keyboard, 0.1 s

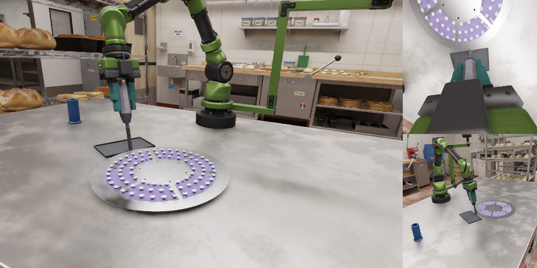R -201 135 636, 14 98 -15, -73 0 -68, 30. Camera 263, 2 30 95, 100 -5 0

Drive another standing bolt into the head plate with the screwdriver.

> a1 w1 x30
